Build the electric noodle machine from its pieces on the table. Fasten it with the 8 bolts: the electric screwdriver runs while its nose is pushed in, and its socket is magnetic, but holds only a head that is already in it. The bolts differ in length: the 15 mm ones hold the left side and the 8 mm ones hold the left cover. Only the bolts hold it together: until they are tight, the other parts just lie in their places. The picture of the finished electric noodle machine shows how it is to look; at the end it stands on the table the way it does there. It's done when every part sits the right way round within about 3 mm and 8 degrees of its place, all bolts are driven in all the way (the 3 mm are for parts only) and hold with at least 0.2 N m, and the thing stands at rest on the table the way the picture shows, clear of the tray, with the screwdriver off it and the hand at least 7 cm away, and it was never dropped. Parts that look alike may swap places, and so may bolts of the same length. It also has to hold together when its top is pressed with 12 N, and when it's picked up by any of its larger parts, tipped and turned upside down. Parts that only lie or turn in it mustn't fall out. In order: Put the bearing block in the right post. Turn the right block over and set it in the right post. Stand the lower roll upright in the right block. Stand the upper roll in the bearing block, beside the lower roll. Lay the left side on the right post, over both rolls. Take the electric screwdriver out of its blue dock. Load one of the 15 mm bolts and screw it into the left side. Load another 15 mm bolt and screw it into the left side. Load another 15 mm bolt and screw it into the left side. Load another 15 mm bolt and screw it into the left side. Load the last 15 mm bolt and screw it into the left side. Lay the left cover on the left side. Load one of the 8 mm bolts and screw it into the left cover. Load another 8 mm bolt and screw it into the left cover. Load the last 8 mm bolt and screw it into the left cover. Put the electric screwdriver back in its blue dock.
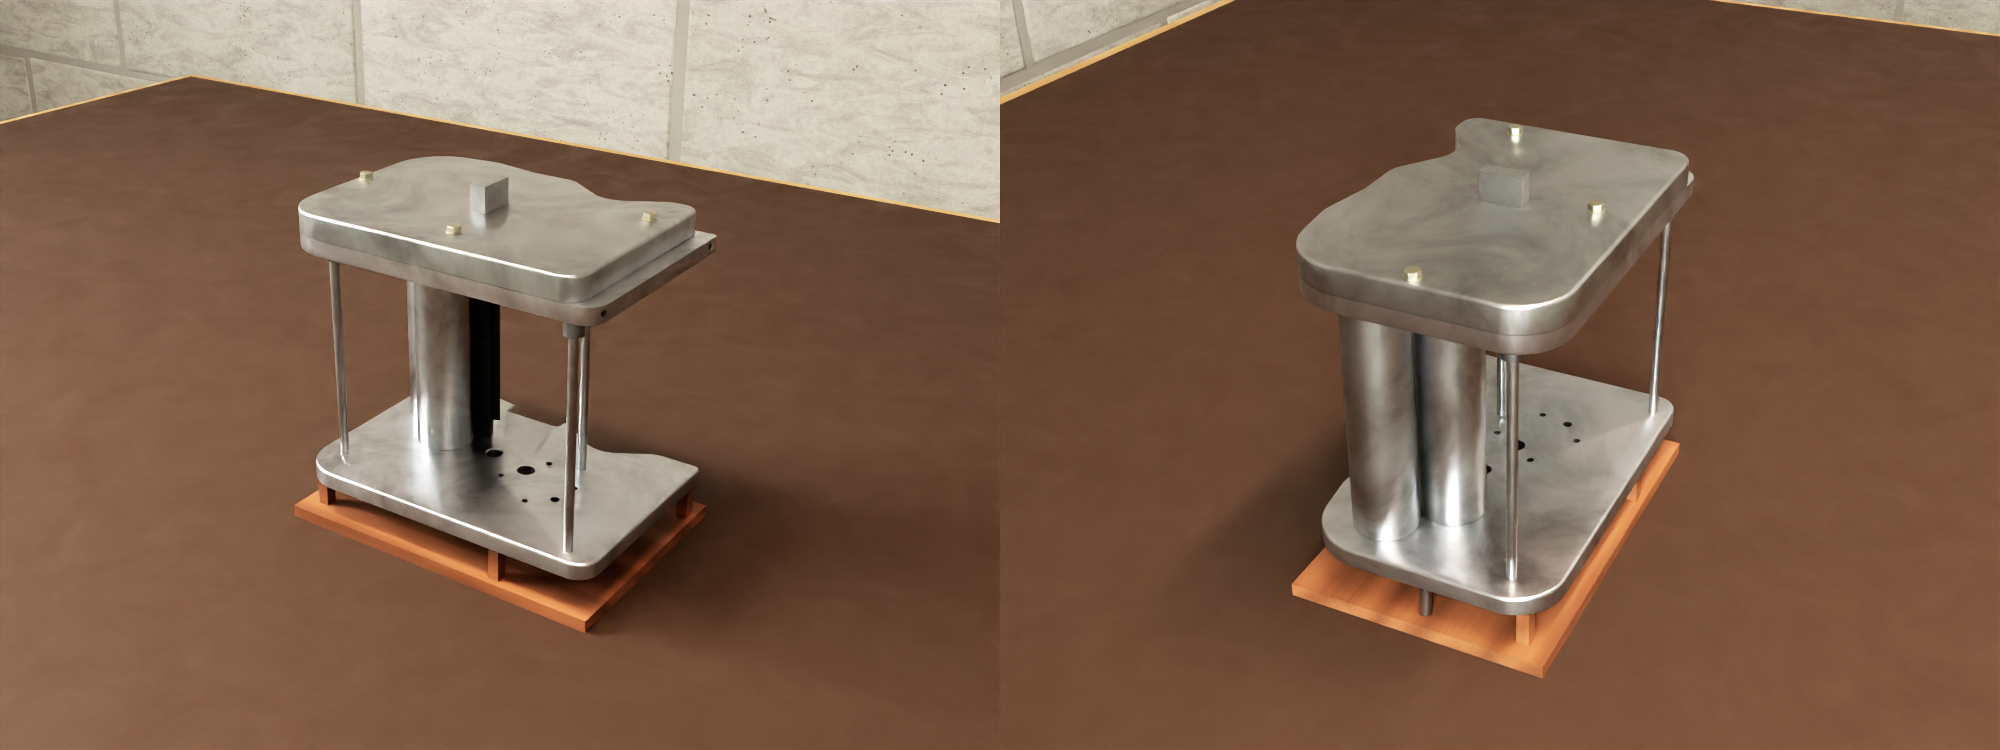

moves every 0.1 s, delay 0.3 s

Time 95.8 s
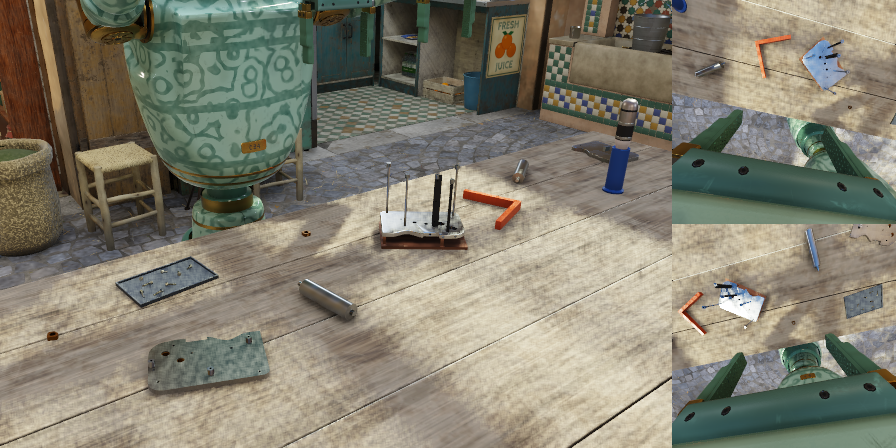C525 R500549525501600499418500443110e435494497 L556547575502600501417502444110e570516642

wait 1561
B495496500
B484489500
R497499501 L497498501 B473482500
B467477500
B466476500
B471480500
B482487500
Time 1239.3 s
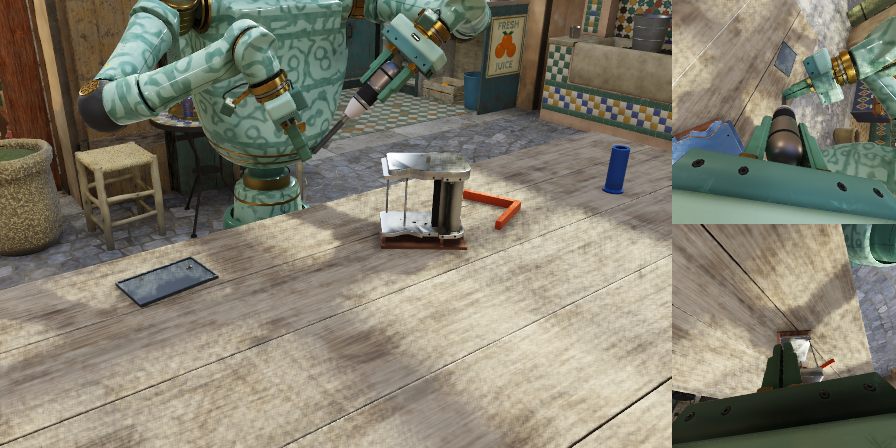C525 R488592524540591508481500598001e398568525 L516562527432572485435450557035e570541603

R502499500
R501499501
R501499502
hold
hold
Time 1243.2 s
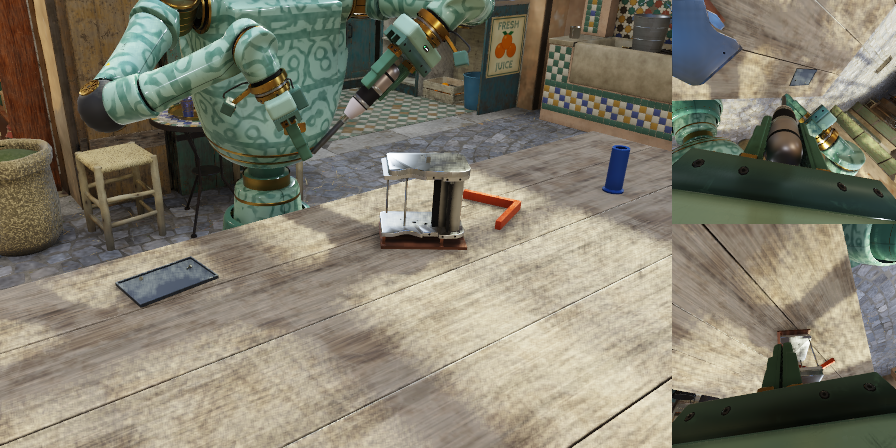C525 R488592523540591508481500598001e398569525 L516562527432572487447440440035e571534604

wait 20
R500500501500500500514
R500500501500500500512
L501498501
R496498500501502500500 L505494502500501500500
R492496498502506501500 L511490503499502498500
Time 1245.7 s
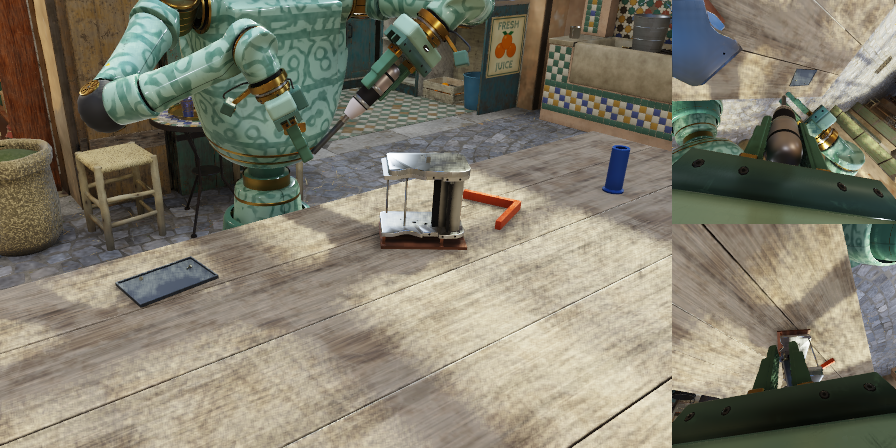C525 R488592523540591508481500598013e398569525 L516562527432572487447440441035e572534604

R490498497505514503500 L523485505497506489500
R489502497509523504500 L537483507494511480500
R488506496512529505500 L546482508494516475500
R488507495512531505495 L549483509495518473500
R488507495512532505500 L550487508497519472500
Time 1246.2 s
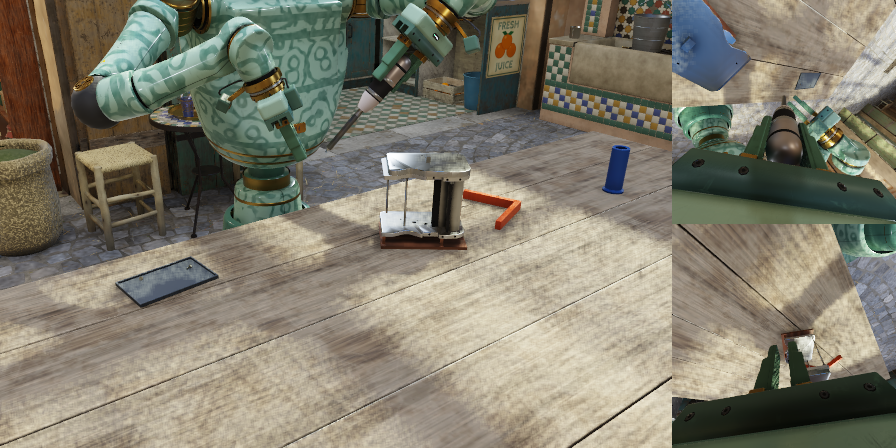C525 R485592522538592507501492600013e395566525 L526557529443582489433446449035e572527605

R488506495511532505500 L551489508498520472500
R489506495511532506500 L548494507500519475500
R489506495511532506500 L543499506501516479500
R489507495510532505500 L532503505502512485500
R488507495510532505500 L521504504502508490500
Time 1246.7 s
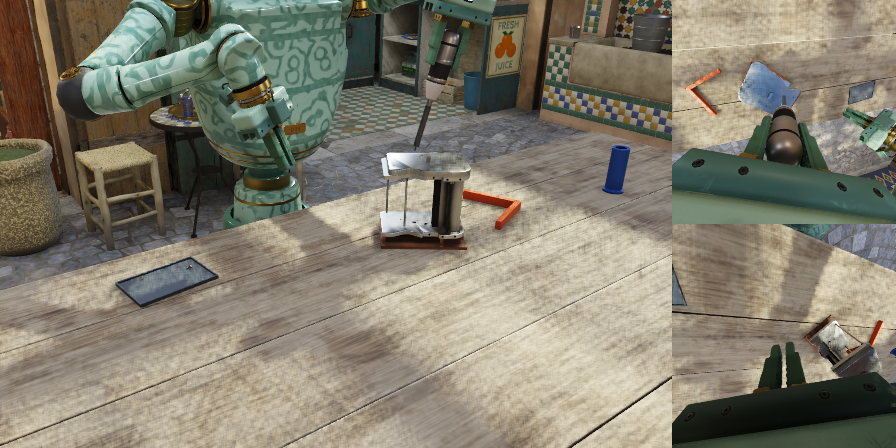C525 R479595519534594506557474578007e389562525 L552552532486599496403485480035e569515604

R487508495510533505500 L511505502501504495500
R488507495509533504500 L504506501500502498500
R488508494508533504500 L501506501
R488508495509533505500 L500504502
R488507495509533505500 L500502501
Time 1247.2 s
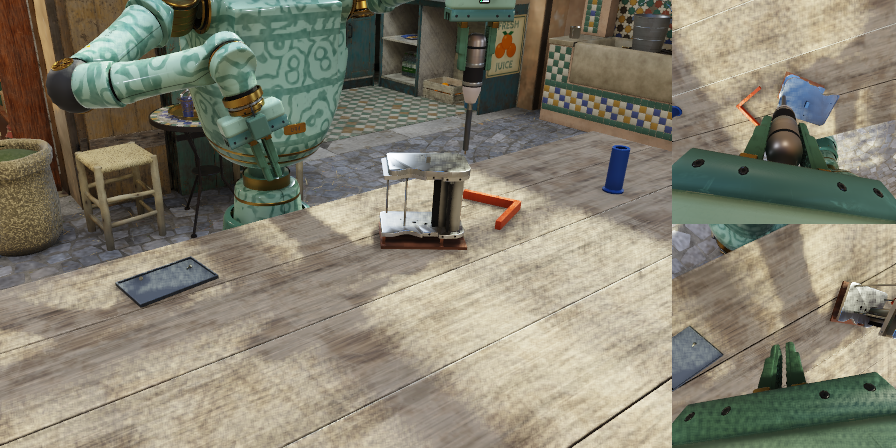C525 R474600514529596505592471526007e385559525 L563555533501600499400501493035e569516604

R488507495508533504500
R488507495507533504500
R488508495507533504500
R489507495506533504500
R489507495506533504500
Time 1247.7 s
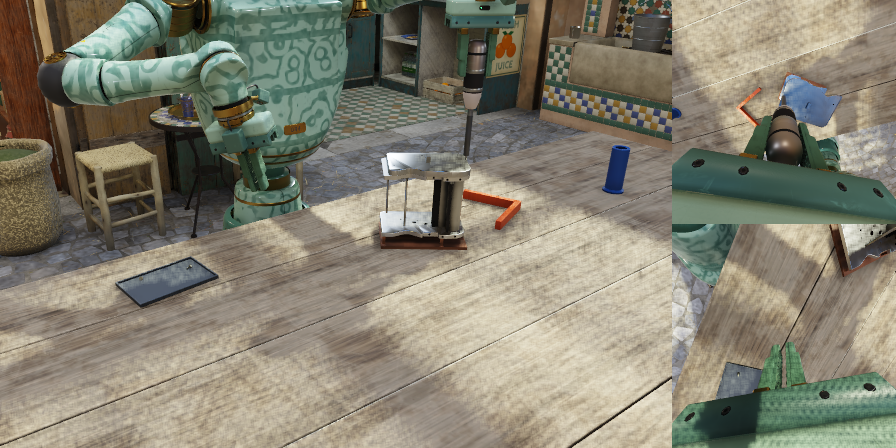C525 R467604511524597504591479463007e382557526 L563556533501600499400501494035e570517605

R488507495506534503500
R488508495506534503500
R488508496506534504500
R489507495505534504500
R488507495504534503500
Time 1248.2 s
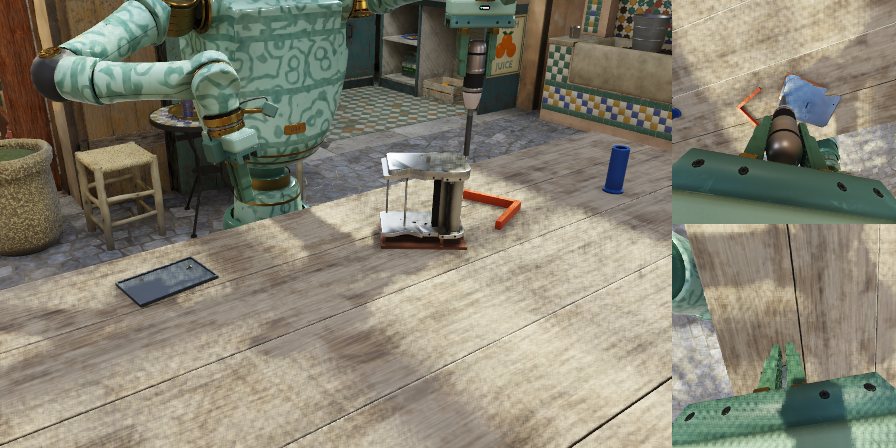C525 R459609507519598501547492412007e379555527 L563556533501600499400501494035e570517605

R487507496504534503500
R487507496504534503500
R488507495503534502500
R489507495503534502500
R489507496503534502500
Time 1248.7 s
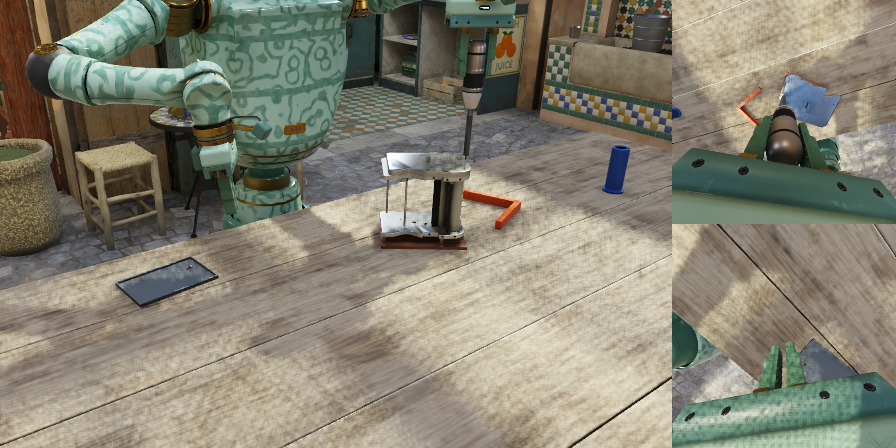C525 R452613505514599499492500400007e377554528 L563556533501600499400501494035e569517605

R489507496502534503500
R489507496502534503500
R489507495502534502500
R488508495501534501500
R488508496501534502500
